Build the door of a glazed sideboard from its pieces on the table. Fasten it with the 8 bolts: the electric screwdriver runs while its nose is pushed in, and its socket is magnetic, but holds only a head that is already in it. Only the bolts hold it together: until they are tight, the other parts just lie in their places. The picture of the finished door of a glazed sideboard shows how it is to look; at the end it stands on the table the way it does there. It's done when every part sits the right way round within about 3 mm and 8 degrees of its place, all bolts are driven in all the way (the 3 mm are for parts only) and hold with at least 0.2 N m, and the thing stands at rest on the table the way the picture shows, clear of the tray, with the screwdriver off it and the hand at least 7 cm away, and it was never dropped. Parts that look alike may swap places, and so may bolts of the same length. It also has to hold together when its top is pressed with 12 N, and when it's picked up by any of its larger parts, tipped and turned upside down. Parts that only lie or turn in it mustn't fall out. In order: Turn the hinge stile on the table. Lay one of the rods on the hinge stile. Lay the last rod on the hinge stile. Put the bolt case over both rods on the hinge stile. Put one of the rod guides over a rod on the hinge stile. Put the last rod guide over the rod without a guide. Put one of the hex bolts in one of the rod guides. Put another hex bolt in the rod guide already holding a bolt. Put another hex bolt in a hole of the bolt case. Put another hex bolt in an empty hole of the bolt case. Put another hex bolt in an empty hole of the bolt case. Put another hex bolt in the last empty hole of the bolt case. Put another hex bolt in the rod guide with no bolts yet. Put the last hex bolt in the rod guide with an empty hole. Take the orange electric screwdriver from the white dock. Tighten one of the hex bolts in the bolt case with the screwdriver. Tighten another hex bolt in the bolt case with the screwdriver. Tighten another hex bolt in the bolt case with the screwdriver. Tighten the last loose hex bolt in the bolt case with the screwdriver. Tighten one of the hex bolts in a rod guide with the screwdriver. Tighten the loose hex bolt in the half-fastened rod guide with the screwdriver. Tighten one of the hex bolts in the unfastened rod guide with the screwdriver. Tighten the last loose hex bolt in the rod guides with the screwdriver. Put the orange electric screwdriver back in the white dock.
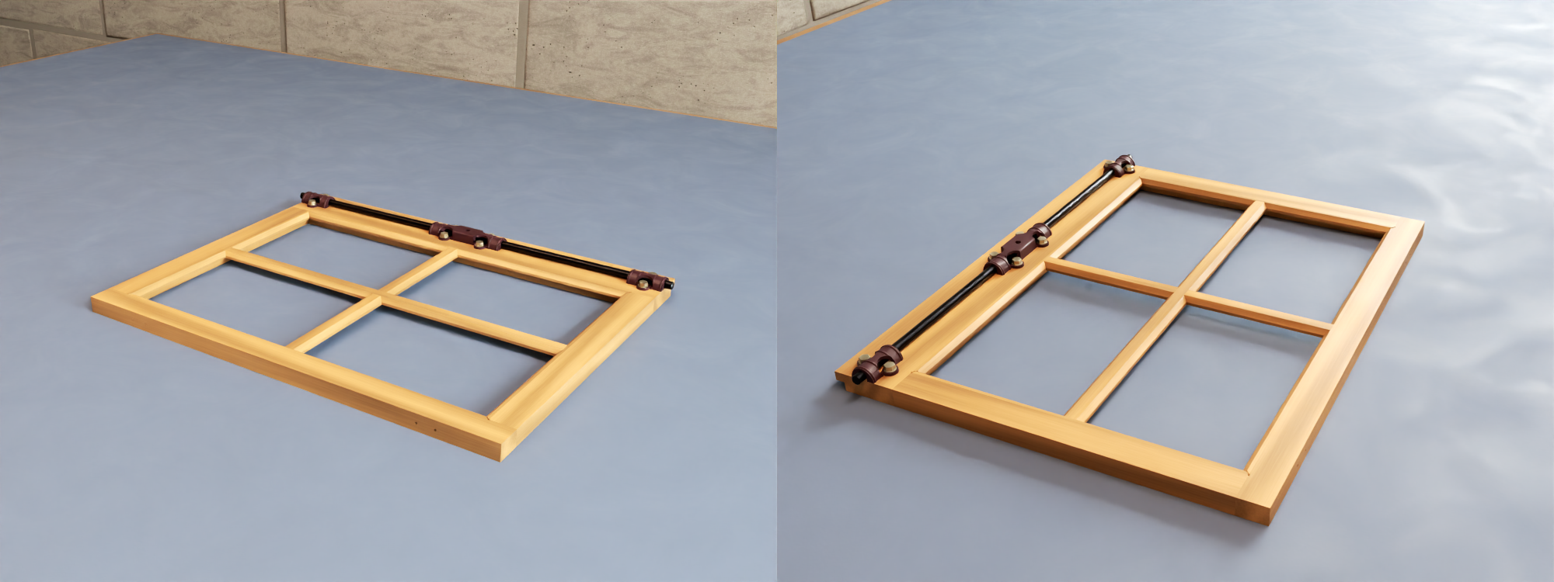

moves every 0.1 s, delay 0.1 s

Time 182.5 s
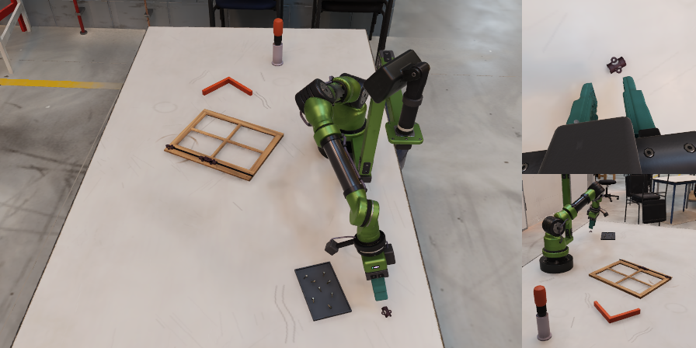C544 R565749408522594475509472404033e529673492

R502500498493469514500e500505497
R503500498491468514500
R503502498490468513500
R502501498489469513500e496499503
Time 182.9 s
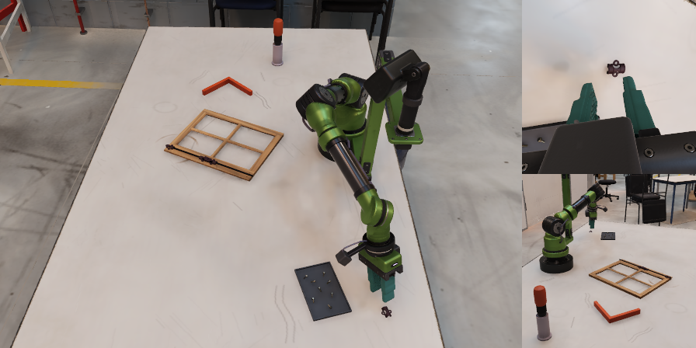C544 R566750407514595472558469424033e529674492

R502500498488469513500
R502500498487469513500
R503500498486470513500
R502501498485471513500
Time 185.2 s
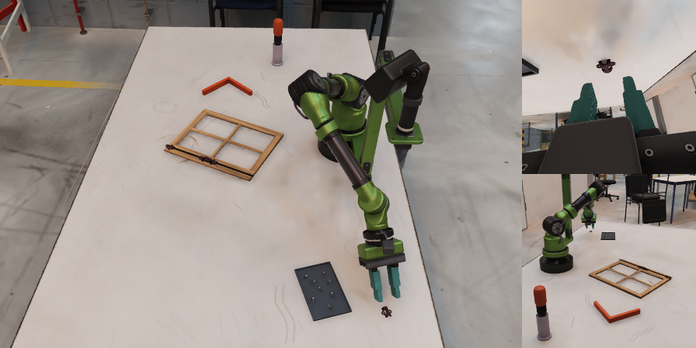C544 R569751405515576437597500523033e524669498

R500513493
R501512494500499500500
R502510495
R501508496
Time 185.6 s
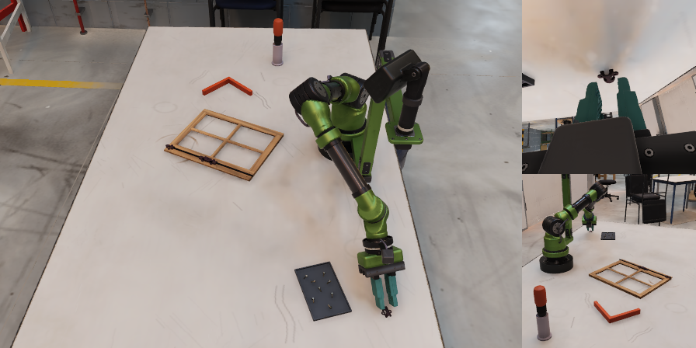C544 R569757402515577438597499524022e525673494

R500504498
R500501499500500500489
hold
hold
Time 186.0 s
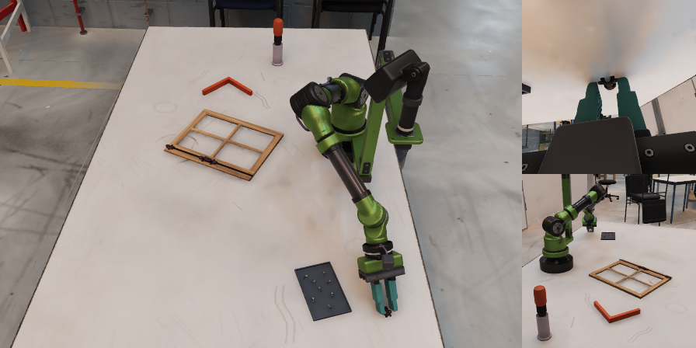C544 R569758401515577438597500524022e525674494

hold
hold
hold
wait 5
Re530476498
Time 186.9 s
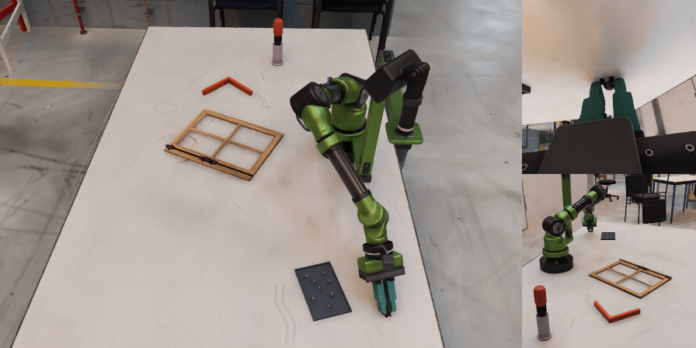C544 R569758401515577438597500524014e525674494

hold
hold
R499499500
R500491500500501500500e494500503
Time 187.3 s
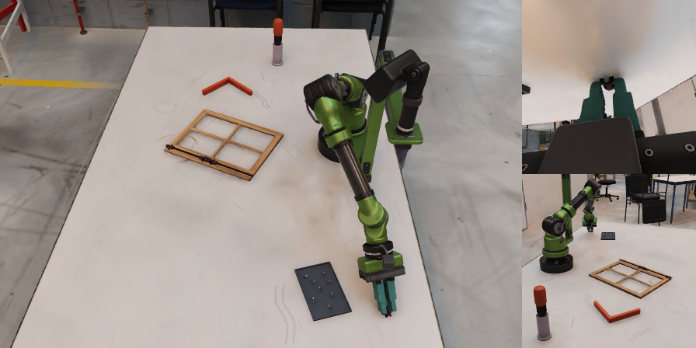C544 R569758401515577438597499523014e533668493

R499482500501503499500e488499507
R498471502504509495500e487496510
R495465507507517491500
R488468516510524488500e494482518
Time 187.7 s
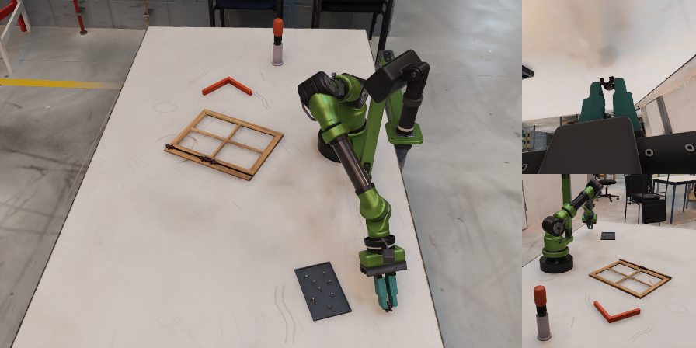C544 R568749402513578439599494513014e528665498

R482476525511529486500
R478485531511531485500
R477492533511532485500
R476495532511532485500
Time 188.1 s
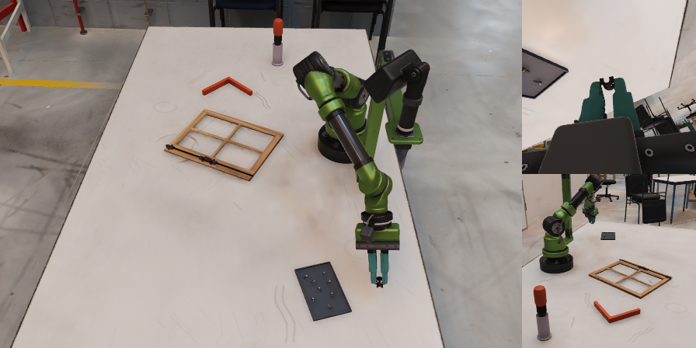C544 R560739413506585448592475469014e526656508

R477495530510532486500
R479495530510533486500
R481496530509533487500
R481497528509533487500
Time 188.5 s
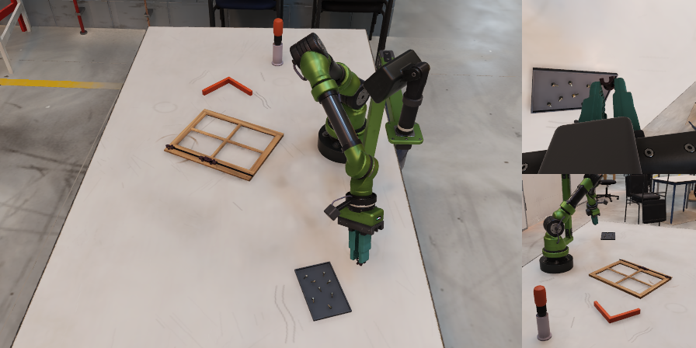C544 R551737427502591459558466427014e525650517

R480498526509533487500
R481498525508533488500
R482498525508533488500
R482498526508533488500
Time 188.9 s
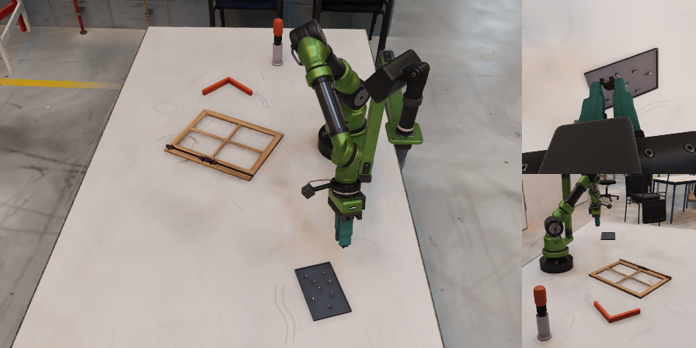C544 R543736438502595469509469405014e525646524

R482497526508533489500
R483497525508534490500
R483497523508534490500
R482497523508534489500
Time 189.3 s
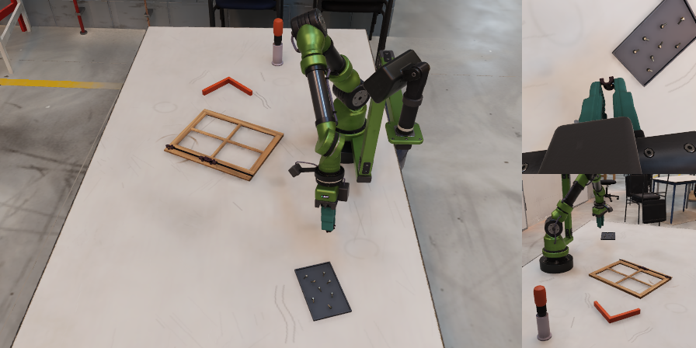C544 R535735449505598479456483412014e526642531

R482498523508534489500
R482500523508533490500
R482501523508533491500
R482500523508534491500
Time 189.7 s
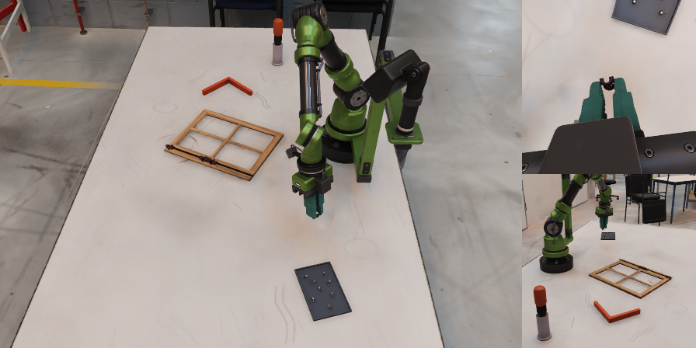C544 R527734459512598486417502444014e527640536

R482501523508534490500
R483502524508533490500
R483502525509533490500
R483502525509534490500
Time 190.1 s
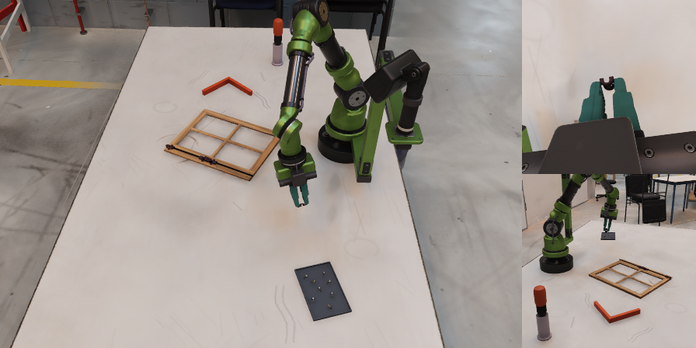C544 R520735469521597489402520493014e527639540

R483502526510534490500
R483503526510533490500
R482503525510533490500
R480504526510533490500
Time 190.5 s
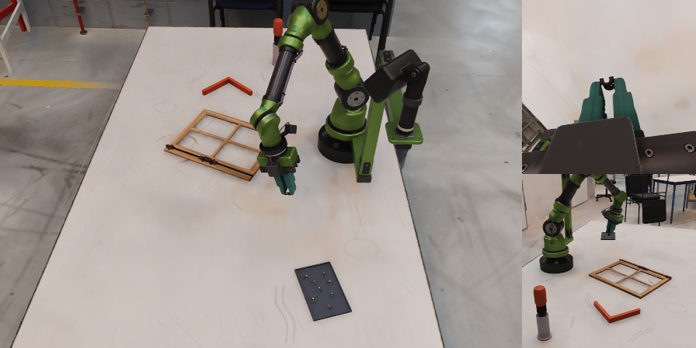C544 R512736481531595490416532545014e526639543

R478505528510532489500
R479504529511532489500
R480504529511532488500
R480505530511532488500
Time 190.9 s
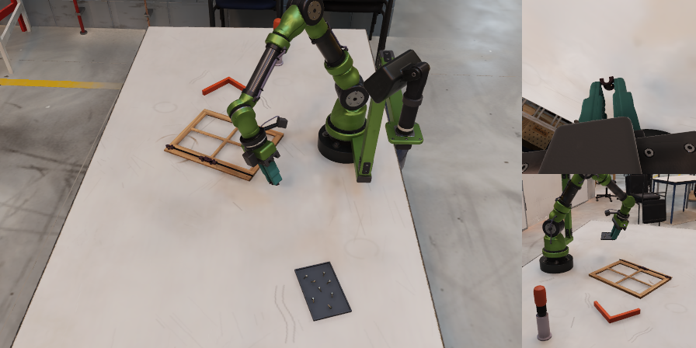C544 R503737493541590487454532583014e523641547

R480507532511532488500
R479508533512531487500
R477510533512531486500
R477515532512530486500
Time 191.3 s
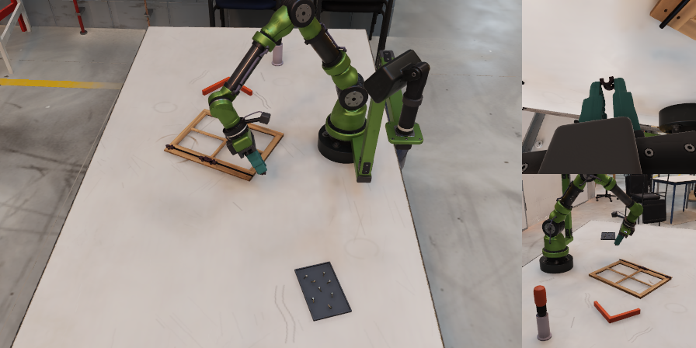C544 R494740507550584480504520598014e516645551

R480521528511527487500
R486524518508521490500
R492524509506514493500
R496519503503508496500
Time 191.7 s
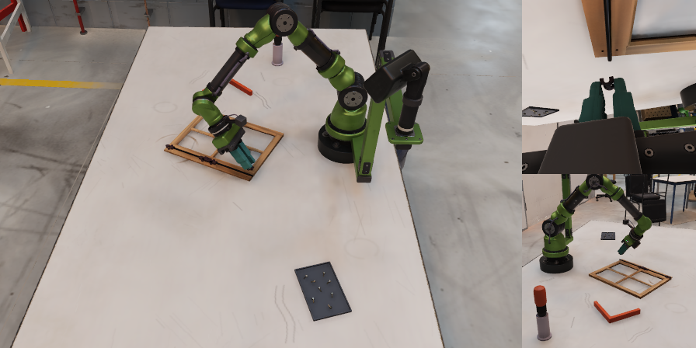C544 R486749517556578472542503591014e507653553

R499513500
R500506500500501500500
hold
R500500500
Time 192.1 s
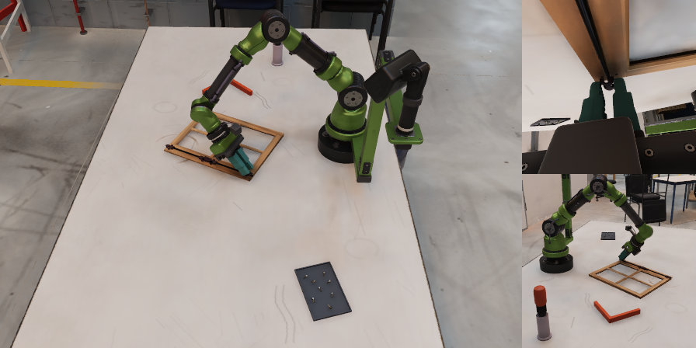C544 R486754517557577470546500589014e505655553

hold
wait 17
R500500501501501500500
R500501502502501500500
R500502501
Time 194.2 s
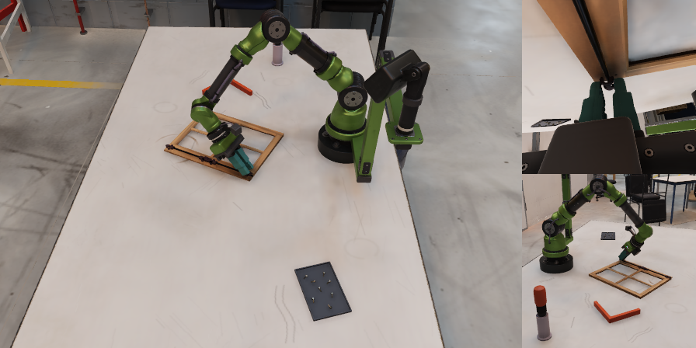C544 R486754517556577471547499588014e505655553

R500504500
hold
hold
hold
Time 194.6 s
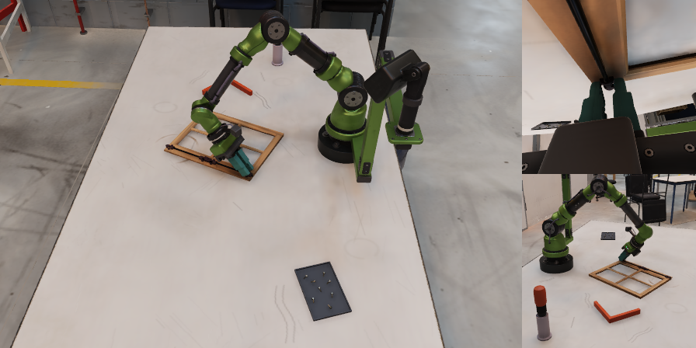C544 R486755517556577471547498588014e505655553

hold
hold
R500501500
hold
R500500500
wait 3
R500500500500501500515
R500500500500501500507
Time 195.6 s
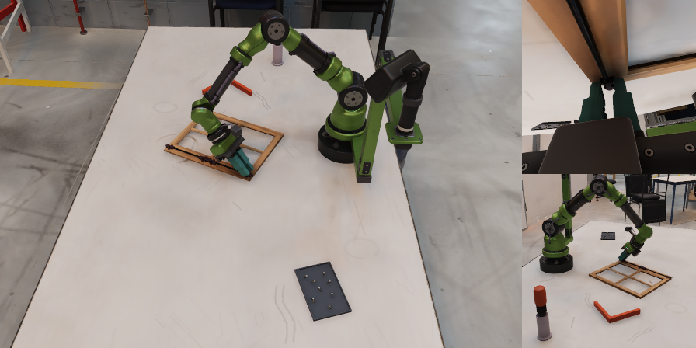C544 R486755517556577471547498588014e505655553

hold
hold
hold
hold
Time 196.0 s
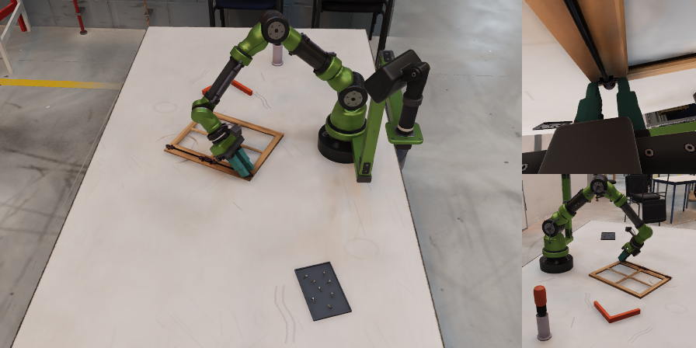C544 R486755517556577471548498588021e505655553

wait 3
R499497501
R497494502500499500509
R495490502
R495486502
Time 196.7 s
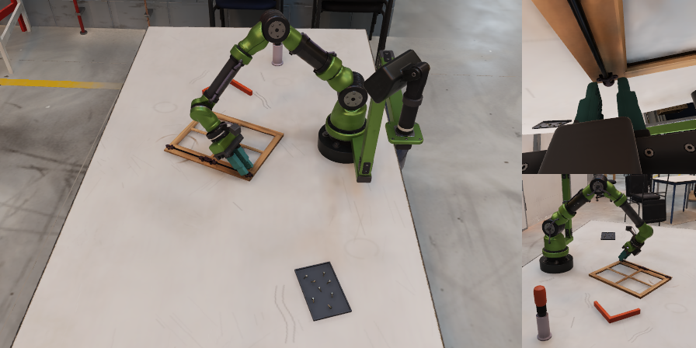C544 R485753518556577471547498588021e505655553

R495487502
R496491502
R498495501
hold
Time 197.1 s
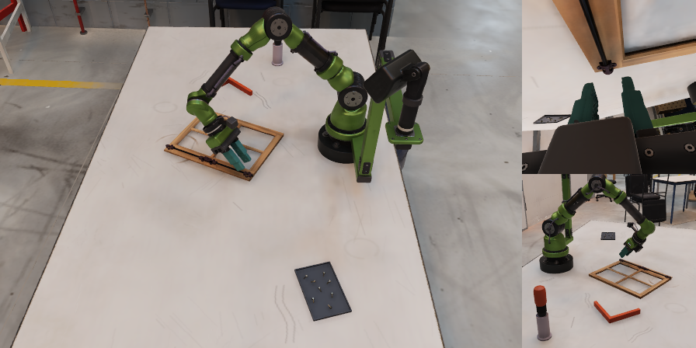C544 R483749519556577471547498588030e507653554

hold
R500500500
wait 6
Re502498495
hold
hold
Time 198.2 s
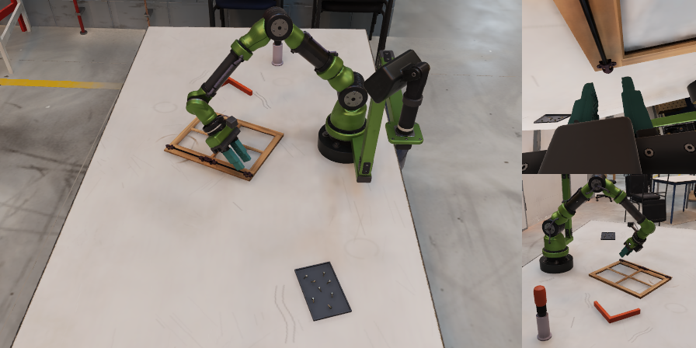C544 R483749519556577471547498588030e507653552

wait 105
R500497499500500501492
R502492497500499501500
R506488489501496501500
R511487478502491503500
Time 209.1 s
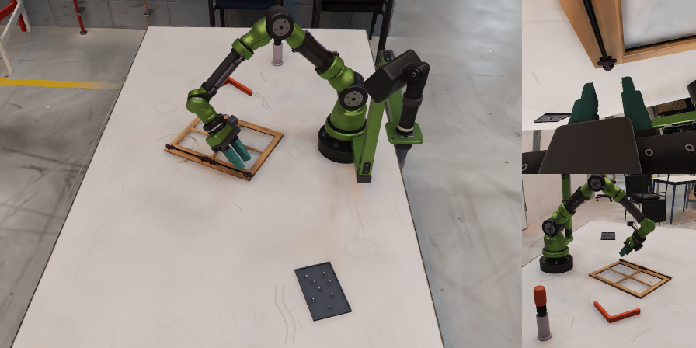C544 R484746518556578472546499589030e509651551

R516488469502487504500
R519491464502484505500
R521493461501481506500
R522493458501479507500
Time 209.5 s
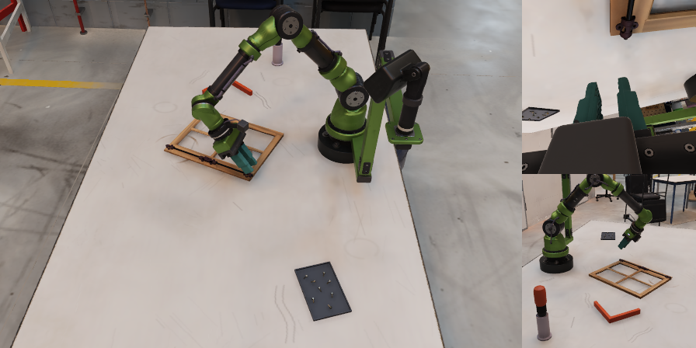C544 R491742504555583486526498596022e514648542

R521494458501478508500
R522496460500477509500
R522497461499476509500
R523497461498475509500
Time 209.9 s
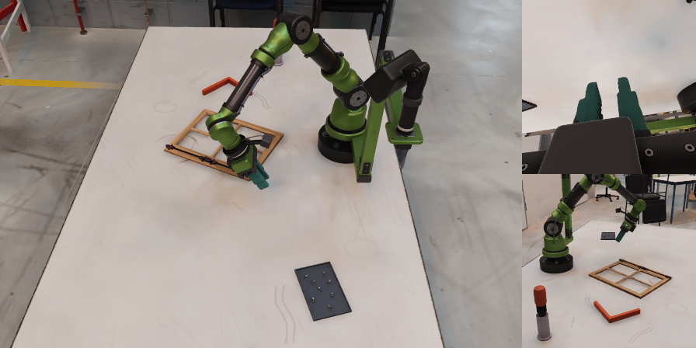C544 R501740486546589504493499600022e519647531

R524499460497474509500
R523500459496473509500
R522501457495472509500
R522501456494472509500
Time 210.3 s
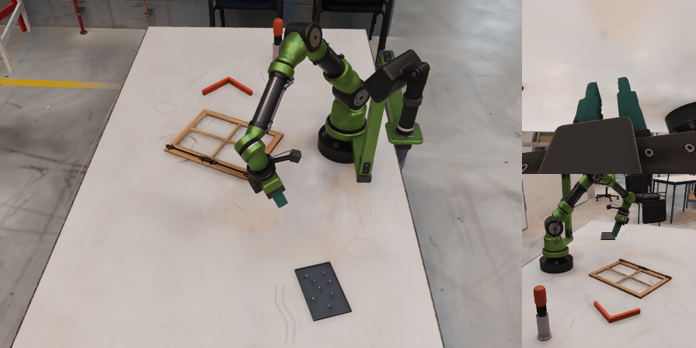C544 R511739468529595515454500589022e524649520

R523502456493472508500
R523503456493472507500
R523504456492472506500
R523505454491473505500
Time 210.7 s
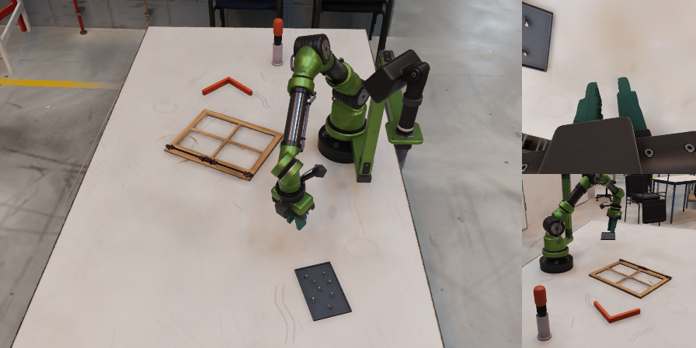C544 R521740449511598514421500562022e529653509

R523507454491474504500e504518478
R522509456492476504500e497523479
R521511458492478503500e493527480
R520514460492480501500e495529480
